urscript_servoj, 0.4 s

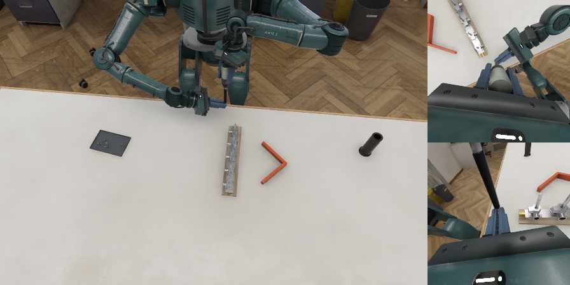R joints 57 32 -91 102 122 -31 107, 334 85 96, -22 90 -39, 97 24 0, 3. L joints 94 42 -79 135 88 -89 55, 336 92 257, 21 -16 -97, -61 -79 0, 32. Torso joints 381. Base. Camera 1078 169 1035, -51 -9 -86, -12 99 -3
servoj([0.9923, 0.5584, -1.5826, 1.7808, 2.1254, -0.5385, 1.8633]) # right
rq_move(249) # right
servoj([1.6325, 0.7354, -1.3820, 2.3558, 1.5420, -1.5506, 0.9679]) # left
rq_move(181) # left
set_torso([0.381])
set_base([0.000, 0.000, 0.0000])

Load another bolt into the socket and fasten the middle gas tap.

servoj([0.9669, 0.5565, -1.5668, 1.7663, 2.1280, -0.5488, 1.8373]) # right
rq_move(255) # right
servoj([1.5977, 0.7652, -1.3786, 2.3466, 1.5548, -1.5081, 0.6913]) # left
rq_move(255) # left
set_torso([0.389])
set_base([0.000, 0.000, -0.0001])
